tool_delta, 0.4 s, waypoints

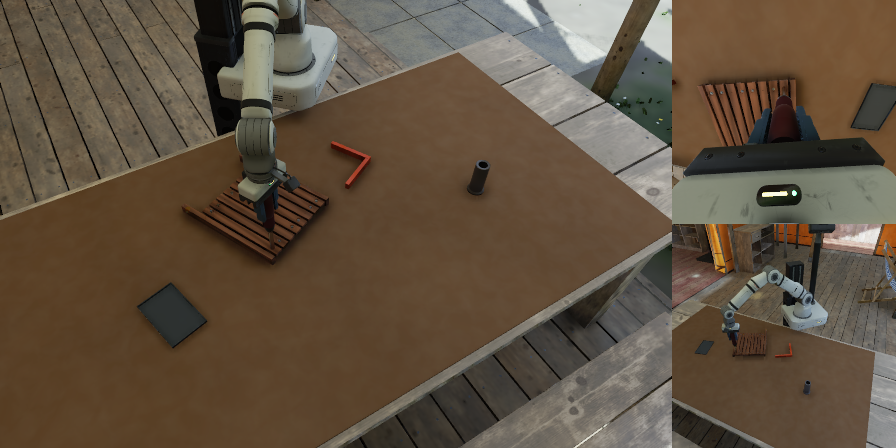R -153 913 765, 0 100 0, -54 0 -84, 34. Base. Camera 1849, 0 78 62, 100 -1 0

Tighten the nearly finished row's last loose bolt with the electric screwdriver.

R500495505497499501466 B500500500
